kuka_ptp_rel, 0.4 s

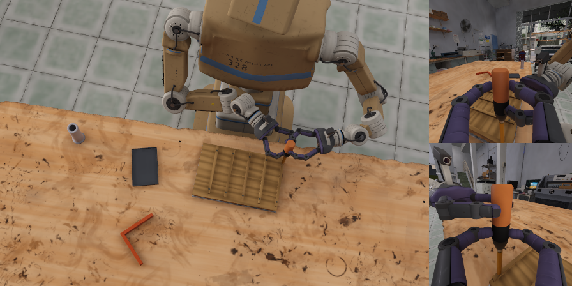R joints 36 4 -86 112 34 -38 107, 361 160 150, 63 78 -6, 78 -63 -1, 23, tips 0 -20 130, 0 19 130. L joints 4 35 14 127 -62 19 143, 357 159 193, 36 -93 0, -93 -36 0, 23, tips 0 20 144, 0 -19 145. Torso joints 388. Base. Camera 995 -35 1742, -37 -4 -93, -16 99 2

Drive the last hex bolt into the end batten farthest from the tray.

R: PTP_REL {A1 0.85, A2 0.17, A3 -0.83, A4 -0.31, A5 0.51, A6 0.05, A7 0.84}
R: GRIP(8.0)
R: SET_index({index_x 0.0, index_y -1.2, index_z -0.4})
L: PTP_REL {A1 0.00, A2 -0.04, A3 -0.08, A4 -0.07, A5 0.01, A6 -0.03, A7 -0.12}
L: GRIP(8.6)
